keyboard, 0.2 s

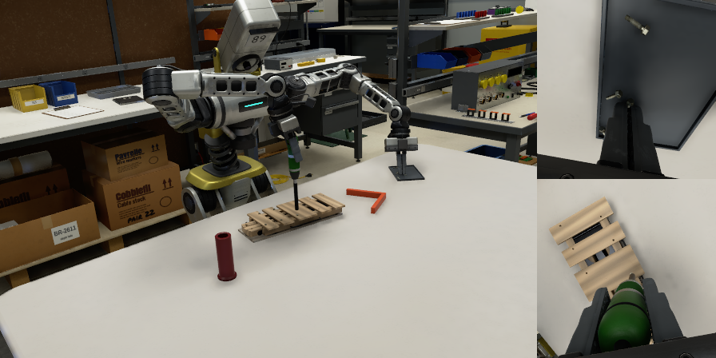R 50 416 1332, 26 96 6, 25 -1 -97, 31. L 444 620 1712, -3 94 -34, 100 0 -8, 2. Base. Camera 1398, -2 34 94, 100 7 0

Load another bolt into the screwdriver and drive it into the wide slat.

R> x10 L> x2
